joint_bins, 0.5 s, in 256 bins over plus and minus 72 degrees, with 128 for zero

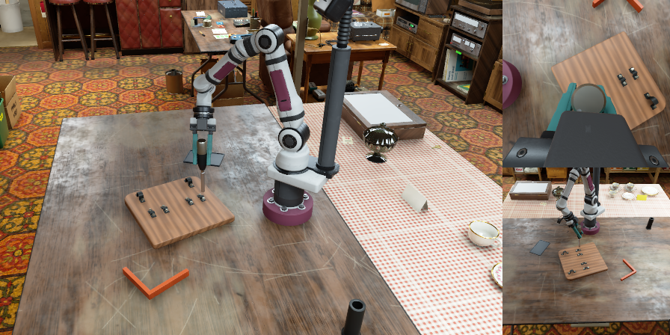R joints 84 13 123 -129 -71 66, 140 -253 182, 43 24 -87, 50 -87 0, 32. Camera 1142 506 932, -74 -42 -52, -51 86 3

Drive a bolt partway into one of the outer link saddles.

128 125 134 128 136 121 0
